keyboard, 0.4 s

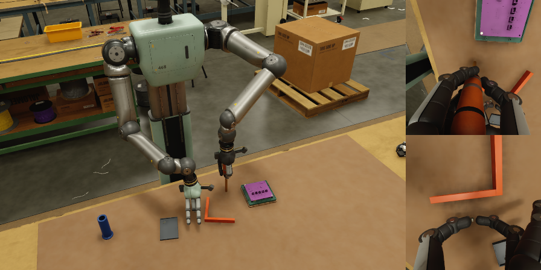R -80 1161 1035, 14 99 -8, -12 -7 -99, 7, tips 0 -13 129, 23 102 129, 0 12 131, -23 103 129. L 56 1065 1155, -2 100 5, 20 6 -98, 23, tips 0 21 146, 23 1 145, 0 -20 148, -23 -1 146. Base. Camera 1190, -3 59 81, 100 5 0

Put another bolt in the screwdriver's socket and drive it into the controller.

R> x1 L> d1 r2 x14 thumb 0 3 1 index 0 -2 1 middle 0 -2 1 ring 0 -1 0
